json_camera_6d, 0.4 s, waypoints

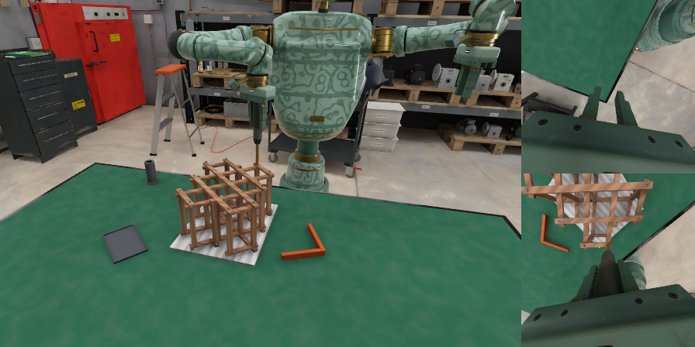R -10 -163 969, 0 88 48, -72 -33 61, 34. L 566 -226 839, -2 89 46, 4 -46 89, 26. Base. Camera 628, 2 -88 -47
{"right": {"position": [-0.010, -0.163, 0.969], "rotation": [-0.690, 0.350, -0.634, -0.724, -0.329, 0.606], "gripper": 0.034}, "left": {"position": [0.566, -0.226, 0.839], "rotation": [-0.999, -0.033, 0.030, 0.042, -0.464, 0.885], "gripper": 0.026}, "base": [0.000, 0.000, 0.000]}

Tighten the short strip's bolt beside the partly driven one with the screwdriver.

{"right": {"position": [-0.010, -0.159, 0.970], "rotation": [-0.691, 0.348, -0.634, -0.723, -0.332, 0.605], "gripper": 0.024}, "left": {"position": [0.566, -0.226, 0.838], "rotation": [-0.999, -0.033, 0.030, 0.042, -0.464, 0.885], "gripper": 0.026}, "base": [0.000, 0.000, 0.000]}
